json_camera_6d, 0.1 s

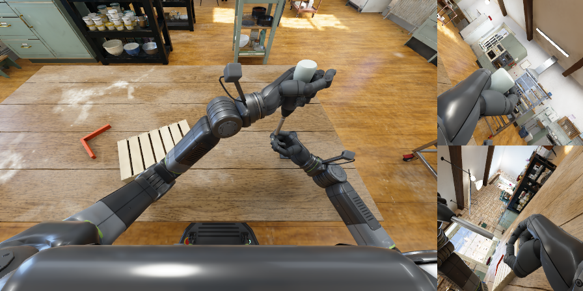R 170 -15 484, -98 -9 -20, -3 -84 54, 0, tips 18 41 106, 19 54 107, 6 45 63, -11 43 56, -22 42 51. L 223 -110 281, 91 25 -33, -37 86 -35, 0, tips 35 -63 103, 20 -37 69, 5 -35 69, -9 -31 64, -21 -30 63. Base. Head 0 53. Camera 1325, 0 -53 -85
{"right": {"position": [0.170, -0.015, 0.484], "rotation": [0.213, -0.531, -0.820, -0.033, -0.843, 0.537], "gripper": 0.000, "thumb": [0.018, 0.041, 0.106], "index": [0.019, 0.054, 0.107], "middle": [0.006, 0.045, 0.063], "ring": [-0.011, 0.043, 0.056], "little": [-0.022, 0.042, 0.051]}, "left": {"position": [0.223, -0.110, 0.281], "rotation": [-0.199, -0.444, -0.873, -0.367, 0.860, -0.354], "gripper": 0.000, "thumb": [0.035, -0.063, 0.103], "index": [0.020, -0.037, 0.069], "middle": [0.005, -0.035, 0.069], "ring": [-0.009, -0.031, 0.064], "little": [-0.021, -0.030, 0.063]}, "base": [0.000, 0.000, 0.000], "head": [0.001, 0.931]}

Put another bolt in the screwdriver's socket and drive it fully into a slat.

{"right": {"position": [0.170, -0.014, 0.483], "rotation": [0.214, -0.531, -0.820, -0.034, -0.843, 0.537], "gripper": 0.000, "thumb": [0.019, 0.047, 0.102], "index": [0.020, 0.050, 0.105], "middle": [0.006, 0.045, 0.063], "ring": [-0.011, 0.043, 0.055], "little": [-0.022, 0.042, 0.051]}, "left": {"position": [0.232, -0.104, 0.290], "rotation": [-0.145, -0.437, -0.888, -0.356, 0.860, -0.365], "gripper": 0.000, "thumb": [0.034, -0.065, 0.102], "index": [0.021, -0.046, 0.055], "middle": [0.006, -0.046, 0.059], "ring": [-0.010, -0.043, 0.054], "little": [-0.022, -0.041, 0.047]}, "base": [0.000, 0.000, 0.000], "head": [0.001, 0.931]}
